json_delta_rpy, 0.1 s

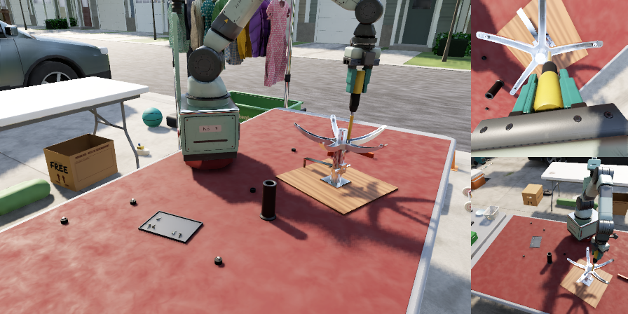R 440 -274 329, -2 0 -100, 100 0 -2, 34. Camera -134 -1239 548, 18 90 -40, 98 -19 1

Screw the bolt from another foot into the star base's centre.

{"arm": {"position": {"x": -1.0, "y": 0.2, "z": -0.5}, "grip": 0.00}}
